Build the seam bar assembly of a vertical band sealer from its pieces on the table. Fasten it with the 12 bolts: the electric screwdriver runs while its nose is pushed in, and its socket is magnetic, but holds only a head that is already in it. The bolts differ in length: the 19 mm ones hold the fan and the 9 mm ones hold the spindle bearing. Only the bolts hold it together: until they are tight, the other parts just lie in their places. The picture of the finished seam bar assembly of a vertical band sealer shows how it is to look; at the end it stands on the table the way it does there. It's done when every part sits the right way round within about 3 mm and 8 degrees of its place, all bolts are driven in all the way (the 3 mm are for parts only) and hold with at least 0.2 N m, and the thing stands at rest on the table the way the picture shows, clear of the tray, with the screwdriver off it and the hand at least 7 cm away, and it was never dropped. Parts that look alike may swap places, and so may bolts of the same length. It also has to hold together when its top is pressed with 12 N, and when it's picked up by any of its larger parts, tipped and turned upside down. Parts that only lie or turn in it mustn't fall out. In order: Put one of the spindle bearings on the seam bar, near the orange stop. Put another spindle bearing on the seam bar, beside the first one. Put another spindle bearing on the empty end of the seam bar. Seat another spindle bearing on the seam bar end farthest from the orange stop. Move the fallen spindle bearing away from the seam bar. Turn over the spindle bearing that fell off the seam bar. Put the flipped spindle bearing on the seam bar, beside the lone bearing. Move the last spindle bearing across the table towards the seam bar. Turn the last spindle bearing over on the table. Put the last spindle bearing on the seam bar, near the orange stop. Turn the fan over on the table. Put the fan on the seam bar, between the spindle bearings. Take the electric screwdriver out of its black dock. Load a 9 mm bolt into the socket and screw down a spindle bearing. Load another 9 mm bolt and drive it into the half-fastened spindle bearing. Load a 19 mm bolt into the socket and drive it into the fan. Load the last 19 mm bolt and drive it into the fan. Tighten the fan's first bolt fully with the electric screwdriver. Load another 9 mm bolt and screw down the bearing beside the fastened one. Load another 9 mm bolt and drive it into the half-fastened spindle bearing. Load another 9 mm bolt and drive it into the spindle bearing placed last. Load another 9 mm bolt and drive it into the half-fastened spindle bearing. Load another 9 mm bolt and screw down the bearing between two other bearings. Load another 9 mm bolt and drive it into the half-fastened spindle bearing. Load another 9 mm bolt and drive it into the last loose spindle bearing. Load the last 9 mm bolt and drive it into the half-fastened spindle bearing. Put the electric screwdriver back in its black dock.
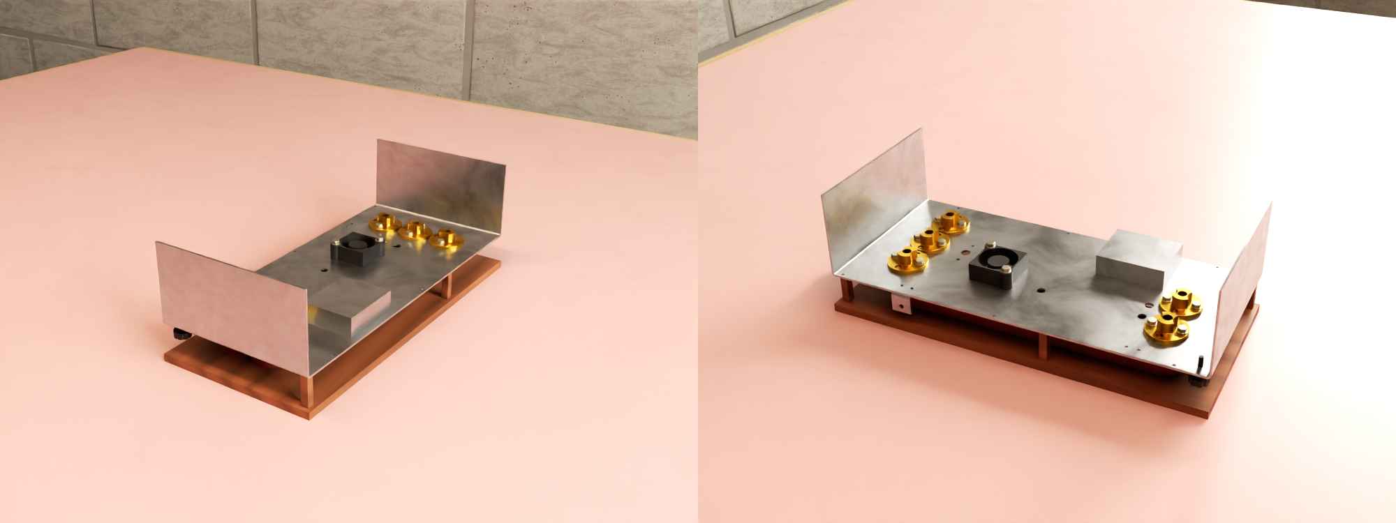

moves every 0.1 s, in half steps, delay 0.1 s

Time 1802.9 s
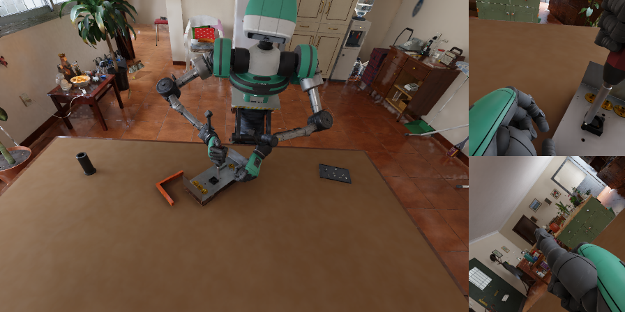C542 R514635396588492453452488413000t567594580i522538570m505532559r489530557l472539570e430629502 L518678408429570499498499600002t518465606i518440608m506457574r490460566l479461559e623645479

hold
hold
hold
hold
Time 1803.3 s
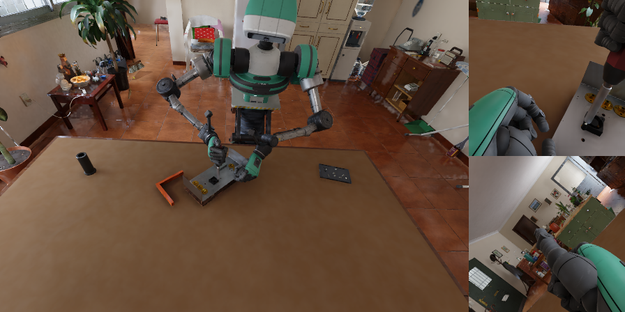C542 R514635396588492453452488413000t567594580i522538570m505532559r489530557l472539570e430629502 L518678408429570499498499600002t518465606i518440608m506457574r490460566l479461559e623645479

R498508499
hold
R497508498
hold
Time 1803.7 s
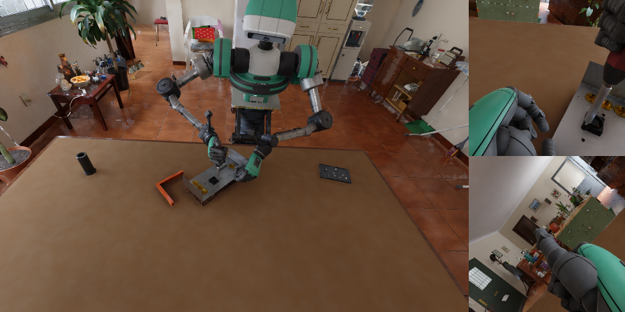C542 R514635396588492453452488413000t567594580i522538570m505532559r489530557l472539570e430629502 L518678408429570499498499600002t518465606i518440608m506457574r490460566l479461559e623645479

R498508496
hold
Rl500500497
R500504500
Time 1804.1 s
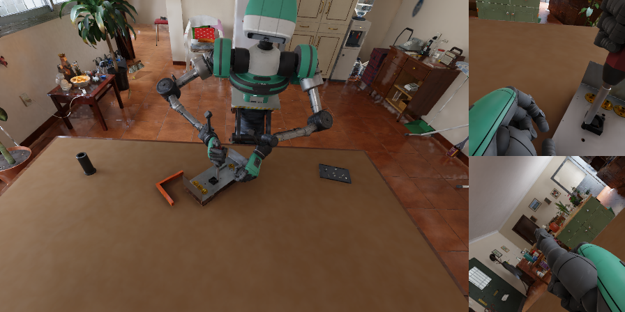C542 R514635396588492453452489413000t567594580i522538570m505532559r489530557l473539570e430629502 L518678408429570499498499600002t518465606i518440608m506457574r490460566l479461559e623645479

hold
Ri500501496
R498504499
Rr500502497
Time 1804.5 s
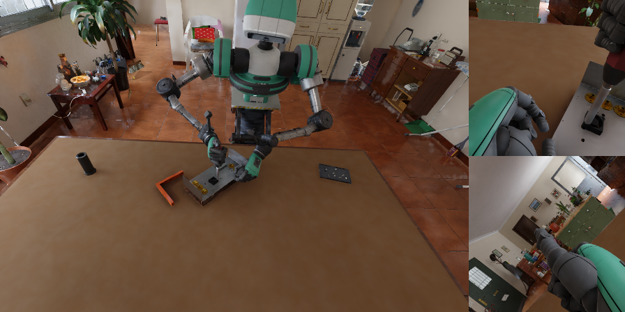C542 R514635396588492453452489413000t567594580i522538570m505532559r489530556l473538570e430629502 L518678408429570499498499600002t518465606i518440608m506457574r490460566l479461559e623645479

hold
R497506501500500500500
hold
hold
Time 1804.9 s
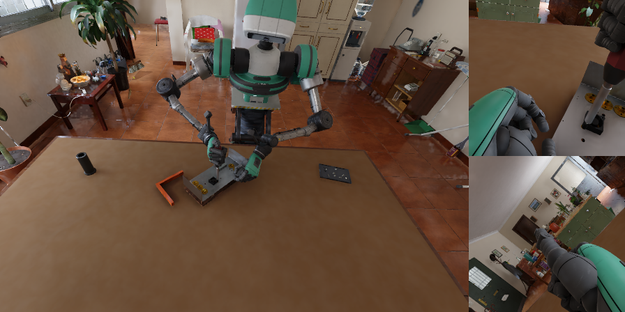C542 R513635396588493453452489413000t567594580i521538570m505532558r489530556l473538570e430629502 L518678408429570499498499600002t518465606i518440608m506457574r490460566l479461559e623645479

hold
R498506499
hold
hold
